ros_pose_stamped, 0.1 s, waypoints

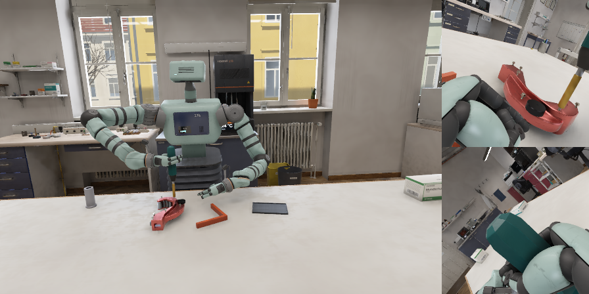R 407 -38 227, -50 87 1, 86 50 -11, 0, tips 12 37 102, 18 39 104, 6 39 103. L 424 36 54, -32 -86 -39, -93 37 -5, 0, tips 17 -37 68, 15 -40 104, 5 -37 62. Base. Camera 1517 77 515, -97 5 -22, 6 100 -3
right_pose: {position: {x: 0.4073, y: -0.0380, z: 0.2274}, orientation: {x: -0.385, y: -0.589, z: -0.322, w: 0.634}}
right_gripper: {position: 0.0000}
right_thumb: {thumb_x: 0.0123, thumb_y: 0.0367, thumb_z: 0.1018}
right_index: {index_x: 0.0176, index_y: 0.0390, index_z: 0.1038}
right_middle: {middle_x: 0.0057, middle_y: 0.0389, middle_z: 0.1026}
left_pose: {position: {x: 0.4242, y: 0.0361, z: 0.0542}, orientation: {x: 0.458, y: -0.698, z: 0.325, w: 0.444}}
left_gripper: {position: 0.0000}
left_thumb: {thumb_x: 0.0174, thumb_y: -0.0375, thumb_z: 0.0678}
left_index: {index_x: 0.0145, index_y: -0.0398, index_z: 0.1042}
left_middle: {middle_x: 0.0051, middle_y: -0.0366, middle_z: 0.0625}
base: {forward: 0.0000, left: 0.0000, turn_left: 0.000}

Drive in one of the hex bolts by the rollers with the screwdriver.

right_pose: {position: {x: 0.4081, y: -0.0378, z: 0.2236}, orientation: {x: -0.393, y: -0.589, z: -0.317, w: 0.631}}
right_gripper: {position: 0.0001}
right_thumb: {thumb_x: 0.0202, thumb_y: 0.0567, thumb_z: 0.0918}
right_index: {index_x: 0.0147, index_y: 0.0115, index_z: 0.0839}
right_middle: {middle_x: 0.0043, middle_y: 0.0339, middle_z: 0.0993}
left_pose: {position: {x: 0.4238, y: 0.0360, z: 0.0544}, orientation: {x: 0.458, y: -0.699, z: 0.325, w: 0.442}}
left_thumb: {thumb_x: 0.0173, thumb_y: -0.0371, thumb_z: 0.0679}
left_index: {index_x: 0.0148, index_y: -0.0408, index_z: 0.1048}
left_middle: {middle_x: 0.0047, middle_y: -0.0366, middle_z: 0.0626}
base: {forward: -0.0001, left: -0.0009, turn_left: 0.000}
